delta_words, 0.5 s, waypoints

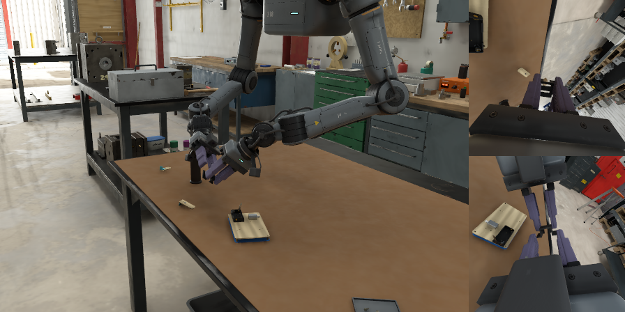R -78 424 1283, 16 39 -91, -67 -63 -39, 36. L -60 439 1230, -72 67 16, -67 -63 -38, 24. Base. Camera 594, 0 29 96, 100 -1 0

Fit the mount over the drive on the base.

R left 50 down 67 away 54 tipaway 29 ccw 7 tipleft 3 open 2 L right 39 down 11 away 1 tipnear 25 cw 23 tipright 5 close 9 B500500500
